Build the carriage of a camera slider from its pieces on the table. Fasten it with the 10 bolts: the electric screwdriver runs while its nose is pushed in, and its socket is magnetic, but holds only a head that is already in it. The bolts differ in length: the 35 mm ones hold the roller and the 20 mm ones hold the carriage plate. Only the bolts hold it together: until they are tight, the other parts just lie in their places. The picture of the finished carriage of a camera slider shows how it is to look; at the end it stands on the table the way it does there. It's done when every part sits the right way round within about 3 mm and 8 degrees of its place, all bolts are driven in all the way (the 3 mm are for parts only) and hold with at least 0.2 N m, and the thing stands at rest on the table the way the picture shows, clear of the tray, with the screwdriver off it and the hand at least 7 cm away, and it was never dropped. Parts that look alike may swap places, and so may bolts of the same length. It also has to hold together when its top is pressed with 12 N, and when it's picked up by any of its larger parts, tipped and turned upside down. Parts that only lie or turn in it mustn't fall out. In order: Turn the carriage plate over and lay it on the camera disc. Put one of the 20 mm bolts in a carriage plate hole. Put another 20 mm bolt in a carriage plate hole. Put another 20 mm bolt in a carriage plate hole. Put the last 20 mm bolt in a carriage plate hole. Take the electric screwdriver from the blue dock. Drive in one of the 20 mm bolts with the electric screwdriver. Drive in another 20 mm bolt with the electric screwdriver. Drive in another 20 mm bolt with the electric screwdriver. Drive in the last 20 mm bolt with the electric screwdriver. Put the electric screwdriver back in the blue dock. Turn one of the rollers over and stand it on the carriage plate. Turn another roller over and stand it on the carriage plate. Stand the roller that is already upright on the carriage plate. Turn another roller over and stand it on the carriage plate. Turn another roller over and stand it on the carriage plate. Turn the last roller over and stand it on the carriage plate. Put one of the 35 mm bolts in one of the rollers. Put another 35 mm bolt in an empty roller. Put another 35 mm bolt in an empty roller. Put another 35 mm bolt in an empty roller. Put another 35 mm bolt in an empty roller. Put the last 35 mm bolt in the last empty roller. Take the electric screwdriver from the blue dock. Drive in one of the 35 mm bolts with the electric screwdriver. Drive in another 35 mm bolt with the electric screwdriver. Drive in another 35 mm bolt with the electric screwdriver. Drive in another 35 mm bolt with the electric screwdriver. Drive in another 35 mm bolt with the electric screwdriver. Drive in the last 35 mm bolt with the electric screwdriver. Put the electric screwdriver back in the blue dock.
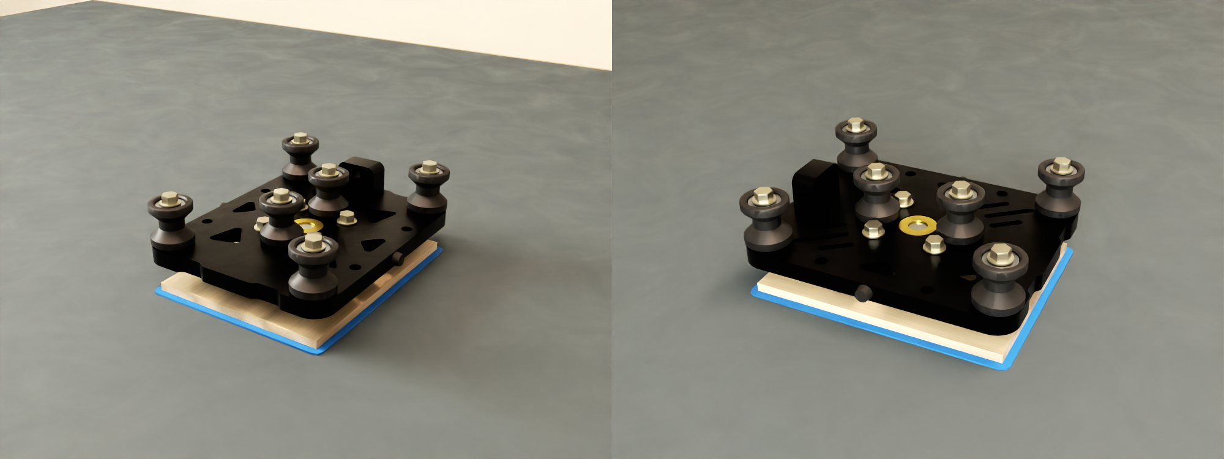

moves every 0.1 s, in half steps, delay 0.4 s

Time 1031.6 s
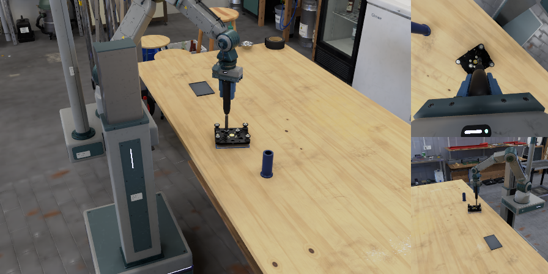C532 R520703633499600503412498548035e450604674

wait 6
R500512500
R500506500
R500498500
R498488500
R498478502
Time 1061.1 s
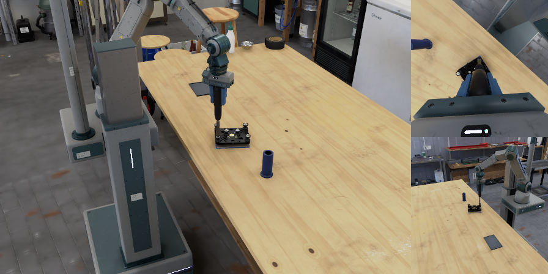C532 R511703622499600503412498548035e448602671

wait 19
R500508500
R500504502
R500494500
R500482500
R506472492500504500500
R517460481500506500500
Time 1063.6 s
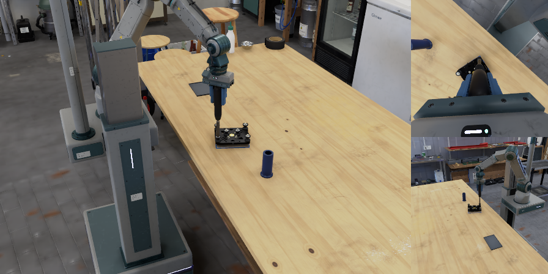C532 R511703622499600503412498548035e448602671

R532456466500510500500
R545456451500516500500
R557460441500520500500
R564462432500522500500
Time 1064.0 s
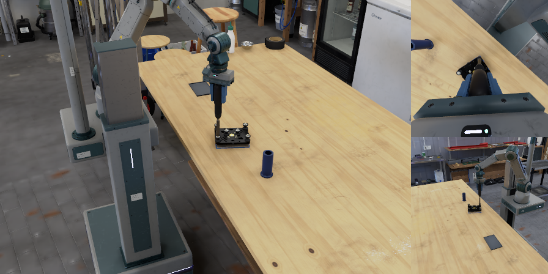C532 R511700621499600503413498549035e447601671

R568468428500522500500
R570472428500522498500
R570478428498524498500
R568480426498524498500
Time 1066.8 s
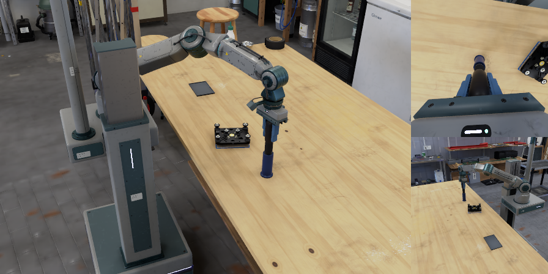C532 R555714574500600503448498586035e489644635

R500502502500500500519
hold
hold
hold
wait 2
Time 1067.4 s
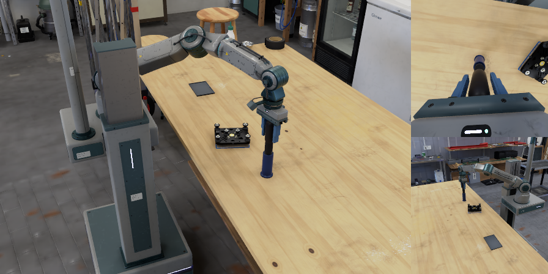C532 R555714574500600503448498586049e489644635

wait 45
R498498500
R500492500
R500482500
R500468498
R498452500e494488500
R498438500
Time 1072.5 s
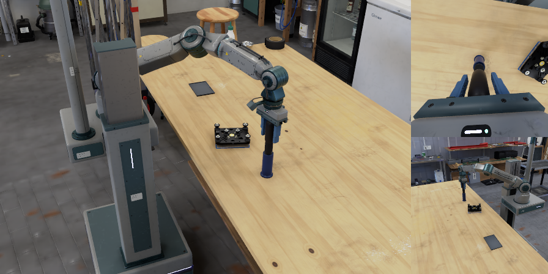C532 R555714574500600503448498586054e489644635

R500428500
R500430498
R498438498
R498456500
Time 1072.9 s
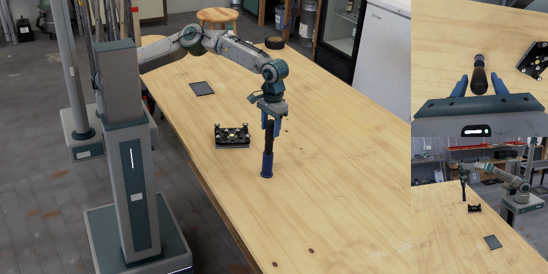C532 R555707574500600503448498586054e488642635

R500470502
R500484502
hold
hold
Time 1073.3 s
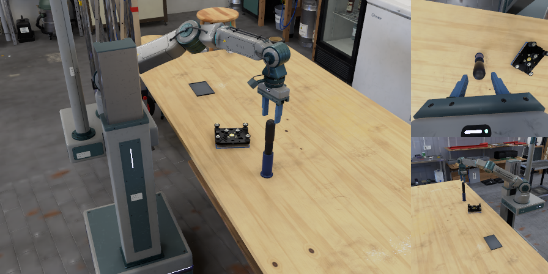C532 R555693574500600503448498586054e486639632

hold
hold
hold
hold
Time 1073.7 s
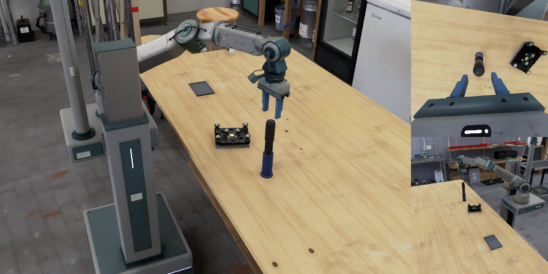C532 R555690574500600503448498586054e485638632

hold
hold
hold
hold
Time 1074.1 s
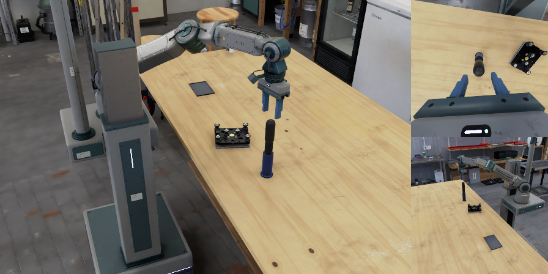C532 R555690574500600503448498586054e485638632

hold
hold
hold
hold
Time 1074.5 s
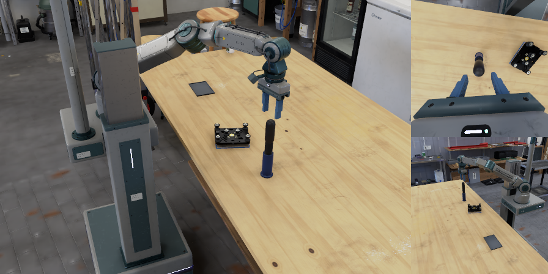C532 R555690574500600503448498586054e485638632

done
